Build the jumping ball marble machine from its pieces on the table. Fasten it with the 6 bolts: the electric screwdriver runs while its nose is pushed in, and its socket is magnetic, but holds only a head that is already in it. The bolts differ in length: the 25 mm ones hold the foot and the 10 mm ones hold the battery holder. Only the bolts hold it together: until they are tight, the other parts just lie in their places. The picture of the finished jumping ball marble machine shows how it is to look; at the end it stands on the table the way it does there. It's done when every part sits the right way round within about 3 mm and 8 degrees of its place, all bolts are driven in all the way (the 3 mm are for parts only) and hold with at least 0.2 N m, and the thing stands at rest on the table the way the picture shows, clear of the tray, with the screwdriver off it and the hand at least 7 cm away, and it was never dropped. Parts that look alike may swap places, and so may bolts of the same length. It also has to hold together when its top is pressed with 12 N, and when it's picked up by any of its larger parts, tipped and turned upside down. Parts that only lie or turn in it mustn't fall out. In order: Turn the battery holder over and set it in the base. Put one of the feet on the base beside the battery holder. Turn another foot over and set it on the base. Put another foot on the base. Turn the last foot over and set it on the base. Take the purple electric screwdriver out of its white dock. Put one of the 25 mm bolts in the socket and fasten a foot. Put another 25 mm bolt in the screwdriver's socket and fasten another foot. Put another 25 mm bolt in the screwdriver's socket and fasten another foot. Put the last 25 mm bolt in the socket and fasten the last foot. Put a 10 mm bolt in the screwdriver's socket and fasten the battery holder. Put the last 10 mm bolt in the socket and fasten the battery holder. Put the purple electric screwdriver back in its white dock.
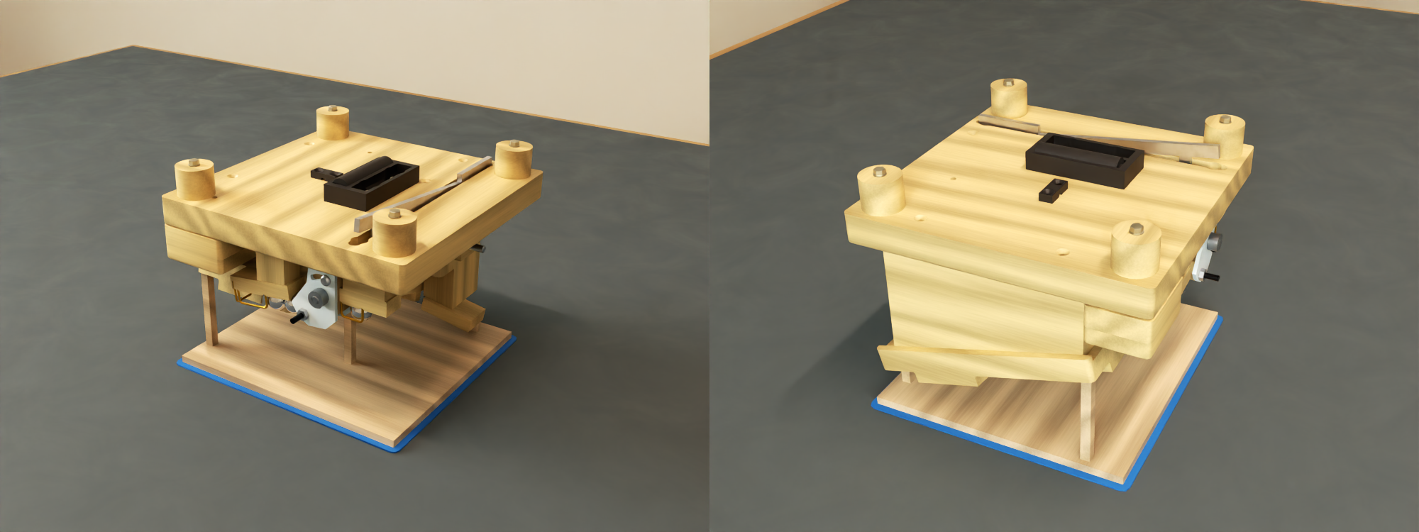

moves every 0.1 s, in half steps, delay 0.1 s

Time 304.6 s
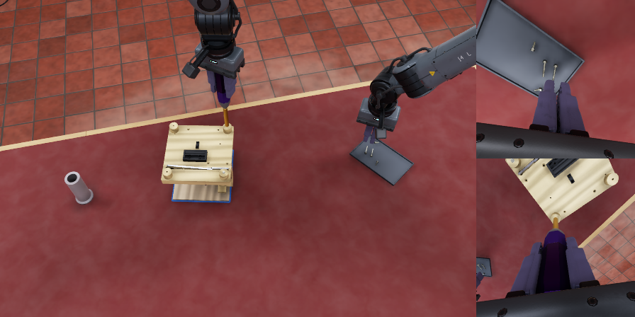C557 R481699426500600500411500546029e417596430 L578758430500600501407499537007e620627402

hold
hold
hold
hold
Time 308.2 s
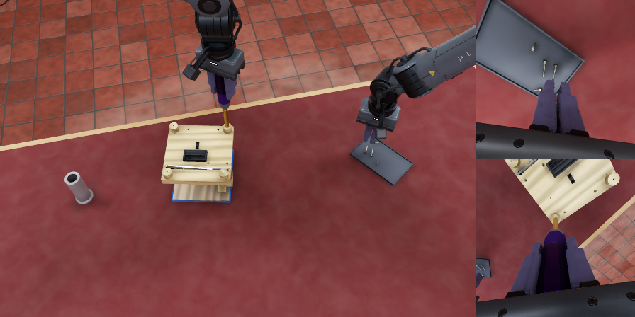C557 R481700426500600500411500545029e417597430 L578758430500600501407499537007e620627402

R499508498
hold
hold
hold
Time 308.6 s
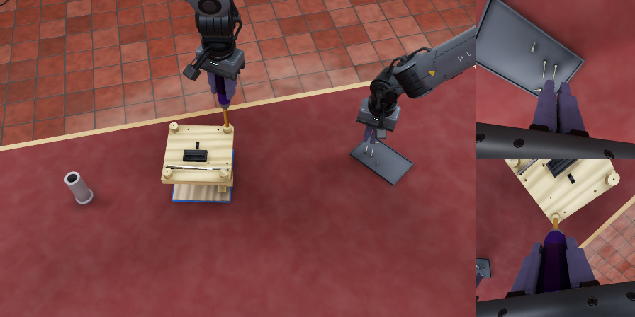C557 R481700426500600500411500546029e417597430 L578758430500600501407499537007e620627402

hold
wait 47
R498502501 L502506499
R497492499 L502516499500498500500
R498480492 L500528500500496500500
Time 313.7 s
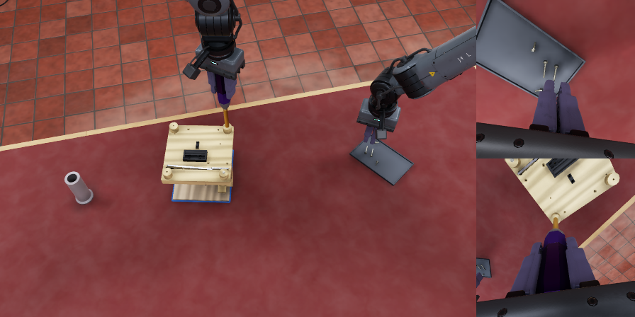C557 R481699426500600499411501546029e417597430 L579759430500600501407499536007e620628402

R498466482 L499536498500496500500
R497450465 L501536497500496500500
R497446451 L502532499
R495448439 L500524500500498500500
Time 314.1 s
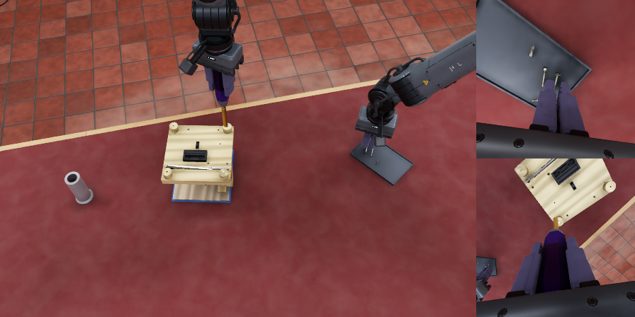C557 R481690419500600499411501546029e416590431 L579767430499600501406499534007e616633402

R494452428 L499514498
R494458430e510468499
R495466441
R496476457
